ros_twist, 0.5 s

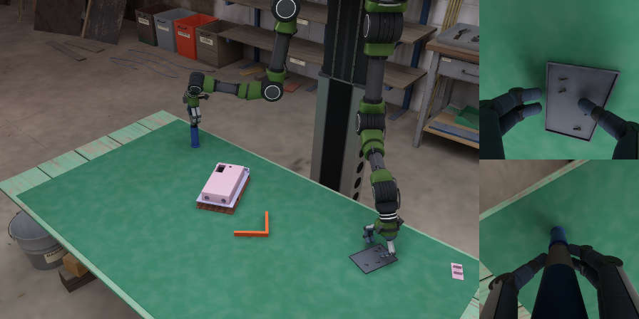R 320 -573 146, 3 2 -100, 34 94 3, 26, tips 0 -24 144, 12 20 146, -12 20 146. L 396 479 20, 4 -20 -98, 34 92 -18, 49, tips 0 35 134, 12 -31 132, -12 -31 132. Base. Camera 1633 964 1231, -61 -57 -55, -68 73 -1

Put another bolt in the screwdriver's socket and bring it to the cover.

right_twist: {linear: {x: 0.000, y: 0.000, z: 0.000}, angular: {x: 0.00, y: 0.00, z: 0.00}}
right_gripper: {position: 0.011}
right_thumb: {thumb_x: 0.000, thumb_y: 0.000, thumb_z: 0.000}
right_index: {index_x: 0.000, index_y: 0.000, index_z: 0.000}
right_middle: {middle_x: 0.000, middle_y: 0.000, middle_z: 0.000}
left_twist: {linear: {x: -0.001, y: 0.001, z: -0.025}, angular: {x: 0.00, y: 0.00, z: 0.00}}
left_gripper: {position: 0.013}
left_thumb: {thumb_x: 0.000, thumb_y: -0.035, thumb_z: 0.001}
left_index: {index_x: 0.000, index_y: 0.025, index_z: 0.001}
left_middle: {middle_x: 0.000, middle_y: 0.022, middle_z: 0.001}
cmd_vel: {linear: {x: 0.000, y: 0.000}, angular: {z: 0.000}}
